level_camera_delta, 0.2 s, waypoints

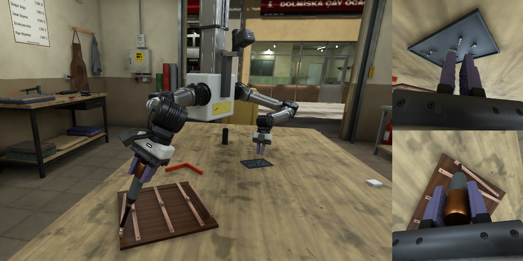R -141 263 548, -44 89 -10, -82 -35 45, 30. L 362 417 1170, -17 93 -34, 89 -1 -45, 11. Base. Camera 1235, 1 25 97, 100 -2 0

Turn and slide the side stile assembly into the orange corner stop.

R472490504487535486470 L500500499500500500500 B501501499
